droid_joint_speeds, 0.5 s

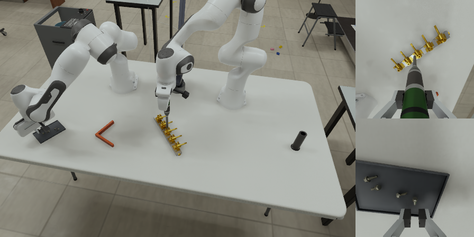R joints 20 51 -51 118 63 44 43, 534 -661 32, 0 0 -100, 91 -42 0, 12. L joints 3 -5 44 139 5 44 -45, 391 15 229, 0 0 -100, 100 3 0, 31. Camera 1295 226 1075, -69 -12 -72, -19 98 2

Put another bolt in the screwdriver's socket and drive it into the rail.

[-0.01, 0.01, 0.02, -0.01, 0.01, -0.01, -0.01, 0.85, 0.00, 0.01, 0.00, 0.00, -0.01, -0.01, 0.01, 1.00]
